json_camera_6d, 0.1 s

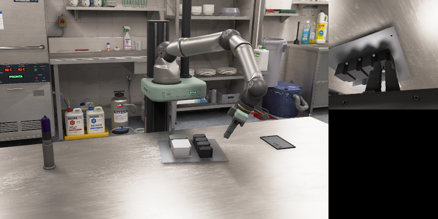R 256 102 1366, -45 83 34, -20 28 -94, 6. Base. Camera 595, 2 -96 -29
{"arm": {"position": [0.256, 0.102, 1.366], "rotation": [0.871, 0.491, -0.038, -0.197, 0.276, -0.941], "gripper": 0.006}, "base": [0.000, 0.000, 0.000]}

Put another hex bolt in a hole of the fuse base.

{"arm": {"position": [0.245, 0.112, 1.361], "rotation": [0.806, 0.572, -0.150, -0.355, 0.266, -0.896], "gripper": 0.000}, "base": [0.000, 0.000, 0.000]}
